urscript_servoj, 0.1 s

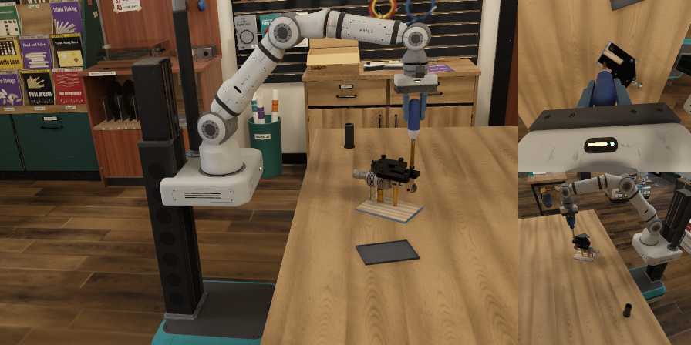R joints 11 36 64 -1 80 -107, 685 -123 317, 0 -2 -100, -99 -11 0, 34. Torso joints 455. Base. Camera 529 -1617 758, -19 91 -38, 98 18 -7
servoj([0.1895, 0.6259, 1.1169, -0.0164, 1.3947, -1.8712])
rq_move(177)
set_torso([0.455])
set_base([0.000, 0.000, 0.0000])

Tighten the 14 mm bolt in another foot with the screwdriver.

servoj([0.1892, 0.6245, 1.1215, -0.0169, 1.3907, -1.8706])
rq_move(254)
